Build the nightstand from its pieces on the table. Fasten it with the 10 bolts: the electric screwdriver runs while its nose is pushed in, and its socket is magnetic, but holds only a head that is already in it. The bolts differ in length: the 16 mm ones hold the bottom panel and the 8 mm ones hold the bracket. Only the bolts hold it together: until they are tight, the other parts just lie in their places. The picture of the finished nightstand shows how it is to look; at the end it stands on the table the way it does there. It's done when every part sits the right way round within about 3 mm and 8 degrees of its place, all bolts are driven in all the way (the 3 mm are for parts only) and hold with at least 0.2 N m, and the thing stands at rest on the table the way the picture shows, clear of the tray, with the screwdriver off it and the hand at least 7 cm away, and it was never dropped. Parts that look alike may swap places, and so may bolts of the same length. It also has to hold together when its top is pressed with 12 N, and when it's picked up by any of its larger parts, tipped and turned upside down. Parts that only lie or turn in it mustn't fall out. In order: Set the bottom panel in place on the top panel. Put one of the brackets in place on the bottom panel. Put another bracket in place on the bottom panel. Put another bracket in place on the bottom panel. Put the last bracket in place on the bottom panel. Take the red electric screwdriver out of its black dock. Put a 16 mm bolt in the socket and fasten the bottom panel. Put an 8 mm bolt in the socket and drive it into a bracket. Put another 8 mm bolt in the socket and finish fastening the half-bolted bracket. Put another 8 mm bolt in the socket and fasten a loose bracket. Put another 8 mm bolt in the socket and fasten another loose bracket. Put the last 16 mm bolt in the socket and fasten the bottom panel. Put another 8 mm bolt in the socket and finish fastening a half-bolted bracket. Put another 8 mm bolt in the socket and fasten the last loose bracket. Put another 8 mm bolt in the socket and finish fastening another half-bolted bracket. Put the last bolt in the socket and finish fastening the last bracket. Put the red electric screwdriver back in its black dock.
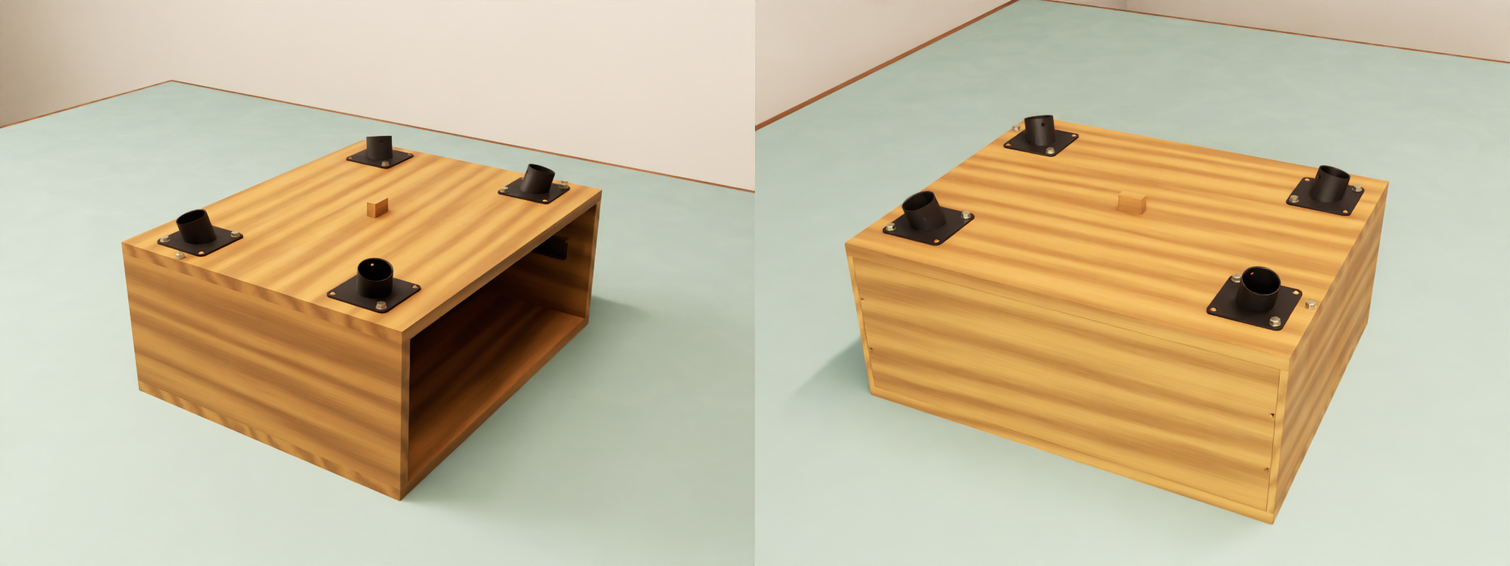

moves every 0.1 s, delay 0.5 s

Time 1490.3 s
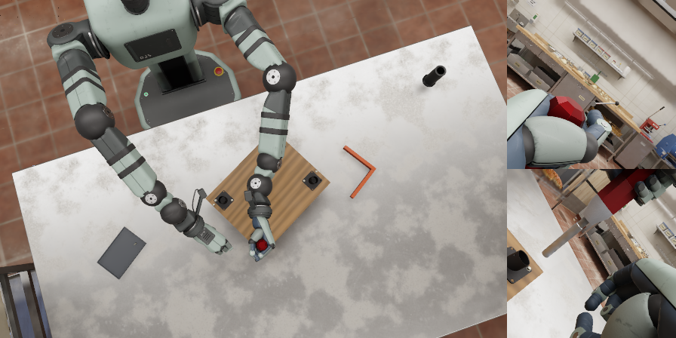C581 R481801241526594479572467439000t515531591i515549592m505536562r492534556e406739317 L500767231439491421421507560000t530445585i516471560m505472560r492475556e521759351

R450516503509505498500 L512490550500501499500i502491486
R450515504509505497500 L512490550500501498500t498496497
R449516504509505497500 L512490548m499491489
R451516505509505497500 L510490544
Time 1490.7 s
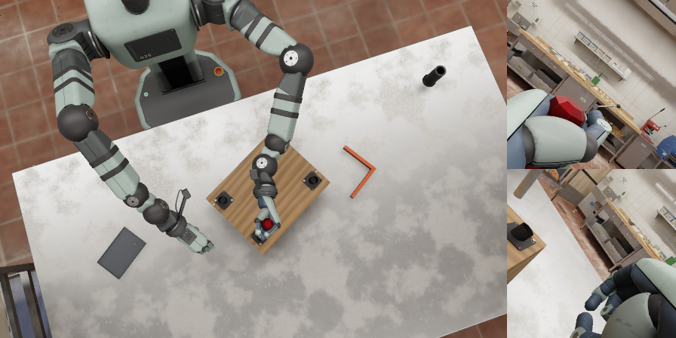C581 R467806242527595486568471433000t515531591i515549592m505536562r492534556e396735315 L505764246440491421420508560000t531445586i516471560m505472560r492475556e533753363

R450517504509505498500 L508492536
R450518504509505498500 L505494525
R450518503509505497500 L503497514r500490487
R450517503509505497500 L501498506500500499500
